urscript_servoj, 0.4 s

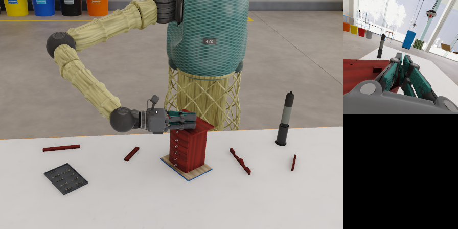R joints 74 52 88 96 -5 -55 -107, 718 -73 222, -17 98 -5, 98 17 3, 6. Torso joints 667. Base. Camera 1823 -93 854, -87 -4 -49, -6 100 3
servoj([1.2915, 0.8998, 1.5272, 1.6680, -0.0865, -0.9554, -1.8695])
rq_move(241)
set_torso([0.667])
set_base([0.000, 0.000, 0.0000])

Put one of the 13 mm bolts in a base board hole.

servoj([1.2879, 0.8984, 1.5259, 1.6665, -0.0868, -0.9556, -1.8736])
rq_move(247)
set_base([0.000, 0.000, -0.0001])
